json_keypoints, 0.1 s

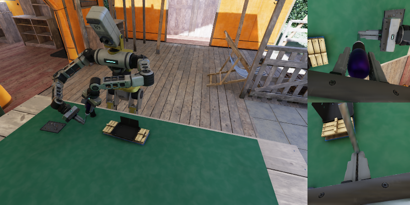R 474 -58 83, -3 81 -59, 100 3 -1, 2. L 472 21 226, 2 -43 -90, -22 -88 42, 35. Base. Camera 1111 638 852, -78 -23 -59, -30 95 2
{"right": {"points": [477.2, -155.1, 154.5, 463.2, -58.7, 83.6, 484.7, -58.1, 83.4]}, "left": {"points": [469.7, 73.0, 334.5, 465.8, -2.9, 237.7, 477.7, 45.3, 214.9]}, "base": [0.0, 0.0, 0.000]}

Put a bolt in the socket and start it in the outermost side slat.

{"right": {"points": [477.0, -154.1, 156.6, 463.6, -57.0, 86.6, 483.6, -56.4, 86.5]}, "left": {"points": [469.5, 73.0, 332.1, 469.5, 11.8, 228.5, 473.9, 29.3, 220.0]}, "base": [-0.2, 0.0, 0.000]}
